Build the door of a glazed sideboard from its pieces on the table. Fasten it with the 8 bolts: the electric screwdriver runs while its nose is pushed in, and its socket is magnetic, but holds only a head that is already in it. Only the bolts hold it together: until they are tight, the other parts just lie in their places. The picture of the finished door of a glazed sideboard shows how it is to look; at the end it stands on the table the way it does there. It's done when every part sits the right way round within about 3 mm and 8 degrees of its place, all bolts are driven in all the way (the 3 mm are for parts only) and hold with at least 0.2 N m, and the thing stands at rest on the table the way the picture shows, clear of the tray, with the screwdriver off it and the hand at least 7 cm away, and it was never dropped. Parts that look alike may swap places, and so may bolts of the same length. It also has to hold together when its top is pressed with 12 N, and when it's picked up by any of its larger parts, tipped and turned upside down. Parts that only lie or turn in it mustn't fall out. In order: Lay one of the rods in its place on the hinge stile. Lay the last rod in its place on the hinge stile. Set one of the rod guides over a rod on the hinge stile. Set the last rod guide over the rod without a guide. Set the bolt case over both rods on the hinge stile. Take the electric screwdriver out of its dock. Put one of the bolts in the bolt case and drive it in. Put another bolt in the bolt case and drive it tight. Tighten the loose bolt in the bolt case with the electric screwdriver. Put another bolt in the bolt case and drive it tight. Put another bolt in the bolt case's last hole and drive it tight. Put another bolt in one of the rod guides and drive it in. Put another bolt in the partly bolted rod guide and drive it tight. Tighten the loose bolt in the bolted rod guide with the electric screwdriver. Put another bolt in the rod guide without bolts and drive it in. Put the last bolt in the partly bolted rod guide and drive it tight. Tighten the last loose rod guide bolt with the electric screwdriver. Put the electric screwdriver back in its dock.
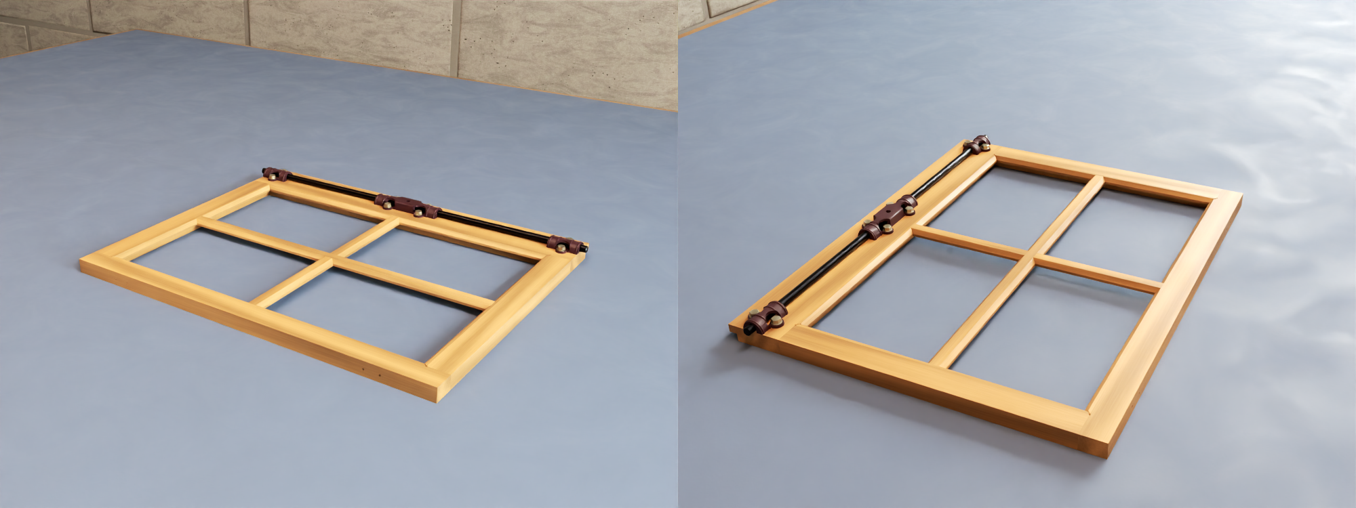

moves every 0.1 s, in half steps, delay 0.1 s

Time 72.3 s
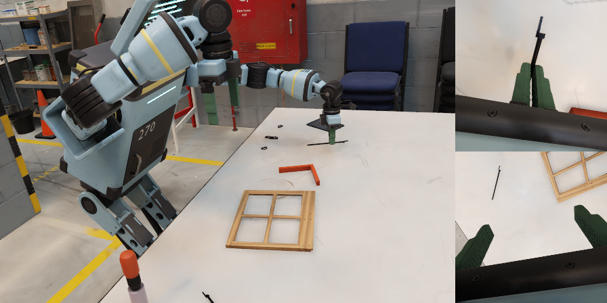C525 R495578469501600500540499592110e430558456 L590677627500600500498500400005e525608659

B557508499
B551507499
B543506499
B532504500
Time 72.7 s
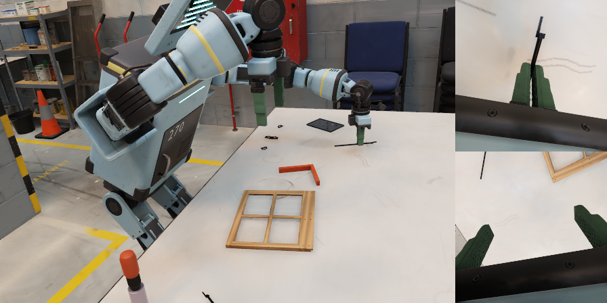C525 R519579462501600500540499592110e452558450 L614678619499600500498500400005e548608652

B519502500
hold
hold
hold
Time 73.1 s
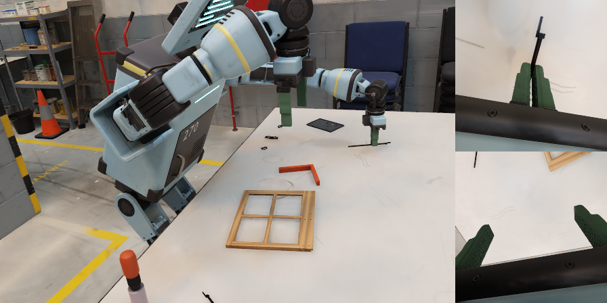C525 R526579460500600500540499592110e457558448 L621678617499600500497500400005e553608651

hold
hold
hold
hold
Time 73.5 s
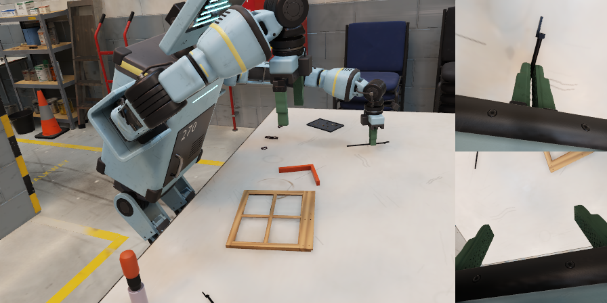C525 R525579460501600500540499592110e457558448 L620678617500600500498500400005e552608651

hold
hold
hold
hold
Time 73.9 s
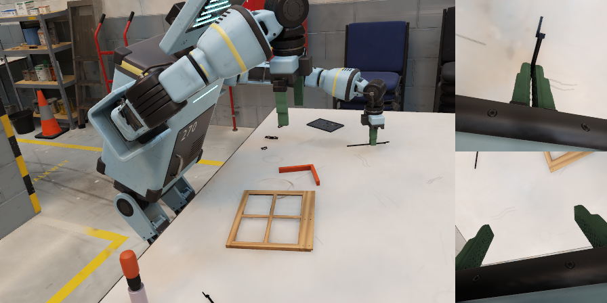C525 R525578460501600500540499592110e457558448 L620677617500600500497500400005e552608651

hold
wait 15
L498500499
L491500490500506500500
L478500479500514500500
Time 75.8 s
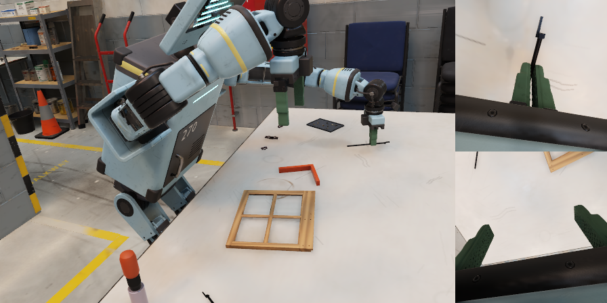C525 R525578460501600500540499592110e457558448 L620677617500600500497500400005e552608652

L459498464500524500500
L446496448500532500500
L438492434501538502500
L437490428501542502500
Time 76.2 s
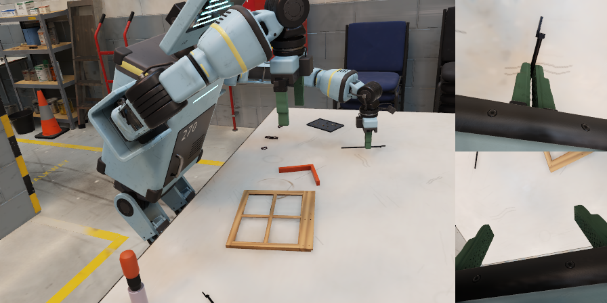C525 R525578460501600500540499592110e457558448 L610677607500600500477500403005e551608655

L436492424498544501500
L436496426498544501500
L435500429501544502500
L433502429501544502500
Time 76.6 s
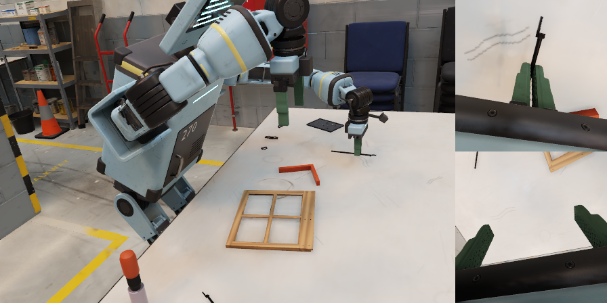C525 R525578460501600500540499592110e457558448 L596675591500600500446500416005e552609653

L430502428500544500500
L430502428500544500500
L432502427500544500500e507500459
L434500427500542500500
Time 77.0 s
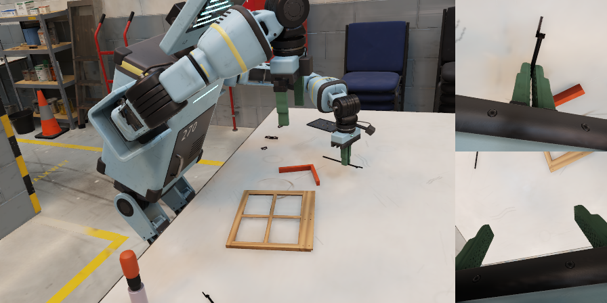C525 R525578460501600500540499592110e457558448 L581676575500600501420500439005e553610645

L434498425500542500500
L432500425499544502500
L434500427499544502500
L436502426500544500500
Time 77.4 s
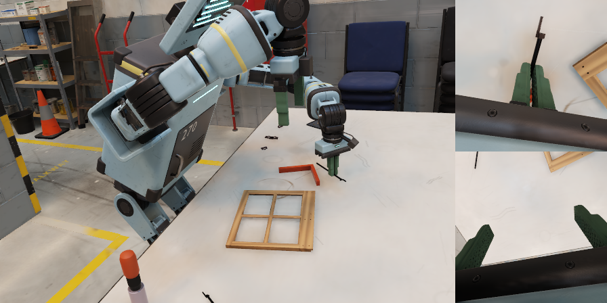C525 R525578460501600500540499592110e457558448 L566676559499600500405500469005e554611632

L436508426500542500500
L439516430500540500500
L445522436500538500500
L454522444498532501500
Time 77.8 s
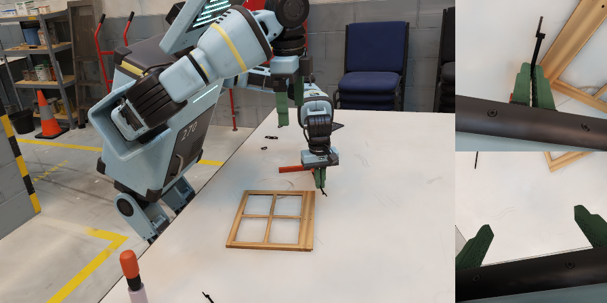C525 R525578460501600500540499592110e457558448 L552678543500600501400500501005e552614617

L462516459498526501500
L469512469500520500500
L480506479500512500500
L488504487500508500500
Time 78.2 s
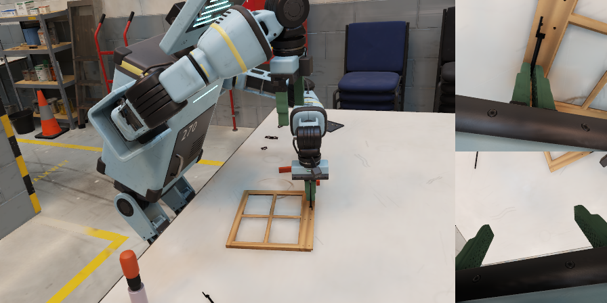C525 R525578460501600500540499592110e457558448 L544682534500600501402499519005e550615609

hold
hold
hold
hold
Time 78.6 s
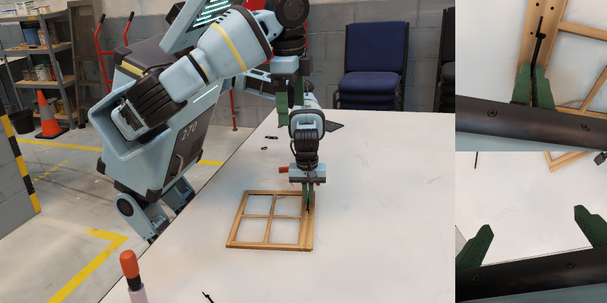C525 R525578460501600500540499592110e457558448 L543682533500600500402499522005e549616609

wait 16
L501504502
L501506502
L501506502
L501506502
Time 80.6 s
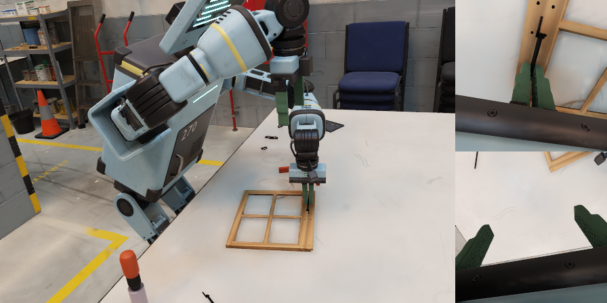C525 R525578460501600500540499592110e457558448 L543683533500600500402499522005e549616609

L501508502
L500508500
L500496500
hold
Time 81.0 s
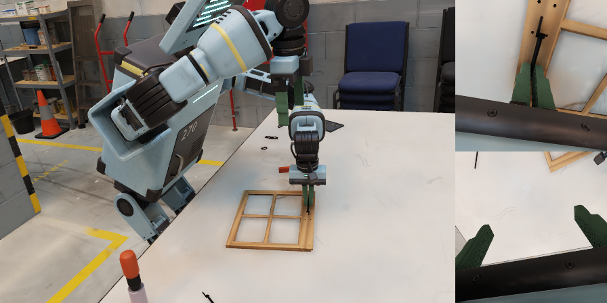C525 R525578460501600500540499592110e457558448 L543684533499600501402499522005e549616609

hold
hold
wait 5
L499500498
L498498492499498498500
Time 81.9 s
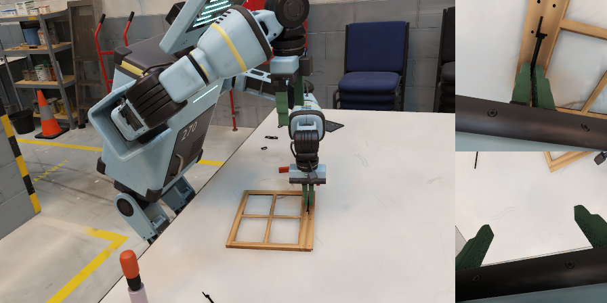C525 R525578460501600500540499592110e457558448 L543683533500600500402499522005e549616609

L499498488
L500498492
hold
L500500500
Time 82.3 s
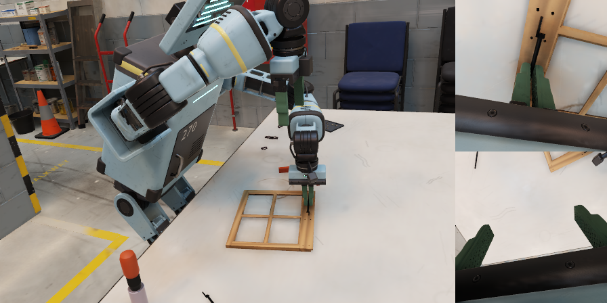C525 R525578460501600500540499592110e457558448 L543683532500600500402500521005e549616607

L500502500
hold
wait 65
L501500504
L500500508
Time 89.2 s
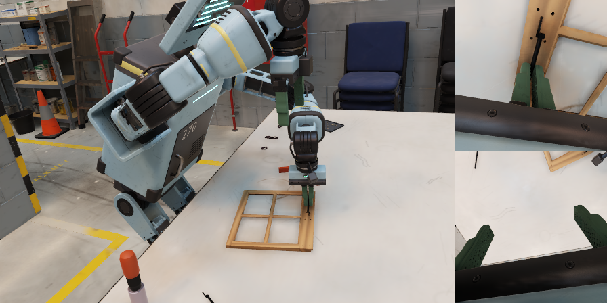C525 R525578460501600500540499592110e457558448 L543683532500600500402500521005e549616608

L500500508
L500500508501500502500
L501504504
L502506499
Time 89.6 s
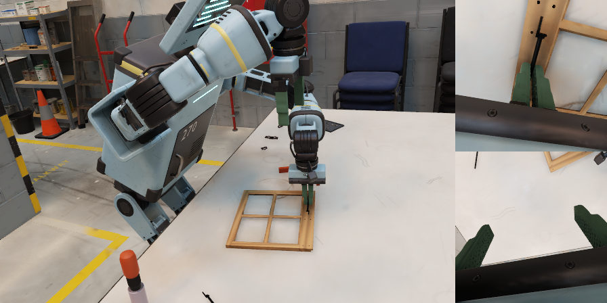C525 R525578460501600500540499592110e457558448 L543684534500600500402500521005e549616609

L500508500
L501506502
L501506502
hold
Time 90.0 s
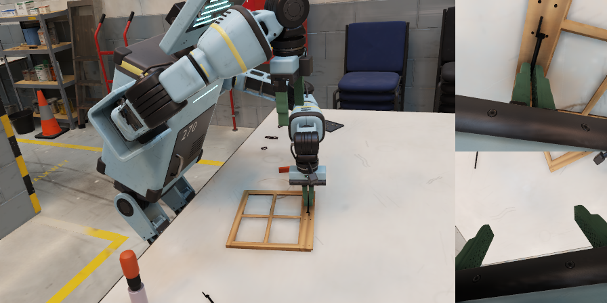C525 R525578460501600500540499592110e457558448 L543685534500600500402500521005e549617609

L501504502
hold
L500504500
hold
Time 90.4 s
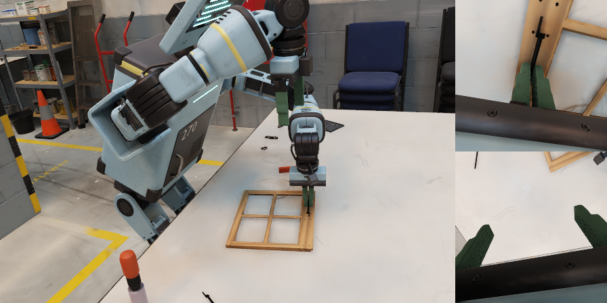C525 R525578460501600500540499592110e457558448 L543686534500600500402499521005e549617609

L500500500
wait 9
L498500499
L497498497
hold
hold
hold
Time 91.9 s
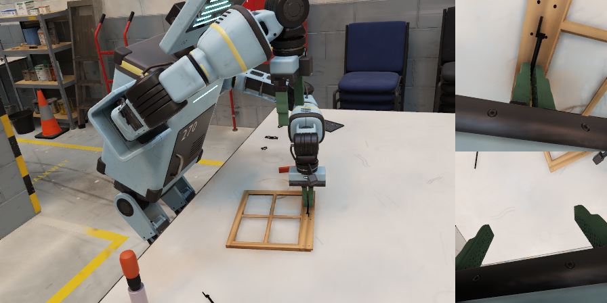C525 R525578460501600500540499592110e457558448 L543686533500600500402499521005e549617609

L500502500
hold
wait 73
L500500500500500500514
L500500500500500500508
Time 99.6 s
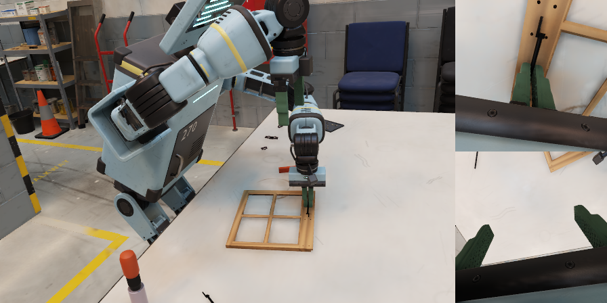C525 R525578460501600500540499592110e457558448 L543686533500600500402500521008e549618609

hold
hold
hold
hold
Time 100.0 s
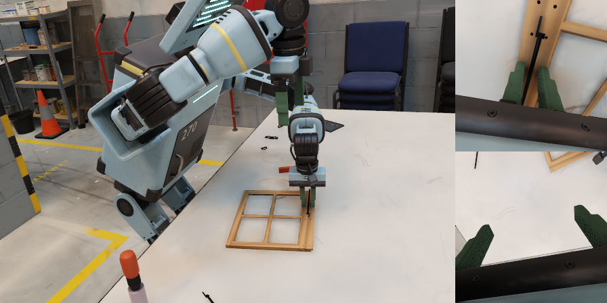C525 R525578460501600500540499592110e457558448 L543686533500600500402500521013e549618609

R500502500500500500460
R495510497500502500460e488498495 L501488502
R488524493500504500460e476498490 L499476511500502500511
R475544486500508500460 L495470541500510500500
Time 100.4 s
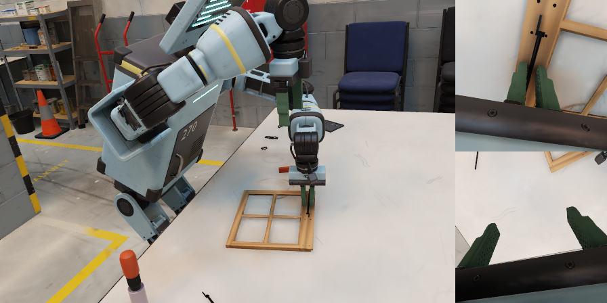C525 R524581460501600500541499591077e454557447 L543683534500600500402500522021e550616610

R466566480500512500460 L487474574500518500500
R459578480500514500460 L486474591500520500500
R455588481500514500467e443542466 L481480598500522500500
R453592482500514500500 L483484602500526500500
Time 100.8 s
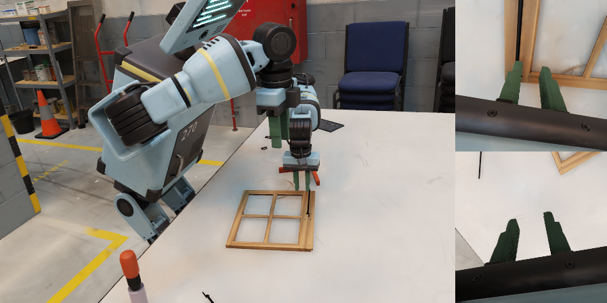C525 R515598455501600500550500586020e443566439 L540678553500600500407500536024e554613628

R453592482500516500500 L485488604500526500500
R452594482502516499500 L487498605502526501500
R452590482502514499500 L494502605502526501500
R453588482501514502500 L496500605501526502500
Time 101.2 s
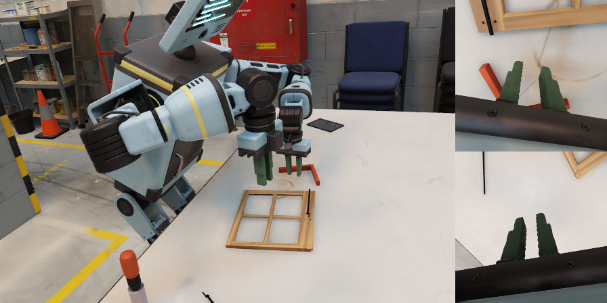C525 R505619451501600500560499580016e430577434 L537676576500600500416500554024e552610651

R455588481501516502500e448532493 L498498604500526500500
R456592483500516500500 L500500604502526499500
R456594483500514500500 L501500603502524501500
R455592479500514500500 L506502604501524502500
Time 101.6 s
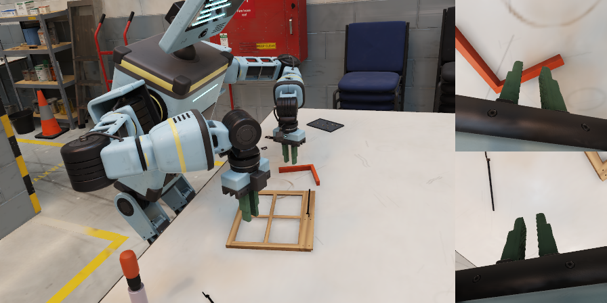C525 R495639447500600500569499572016e419585433 L537676599500600500428500569024e543605674

R452588476500516500500 L509502608500524500500
R452586476500516500500 L509502609502522499500
R452588476500514500500 L507504610502522499500
R453586480500514500500 L496506607500522500500
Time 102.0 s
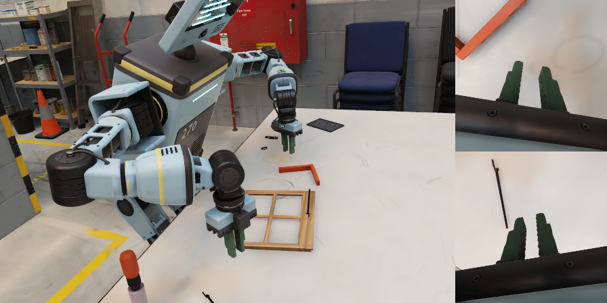C525 R484659442500600500577499564016e408591434 L539677623500600500441500581024e526599696

R454584484500516500500 L483508604500522500500
R458580484499514498500 L467514598500522500500
R463574485498512501500 L454520589502520499500e403474547
R470558488498510501500e490506503 L448522574502518499500
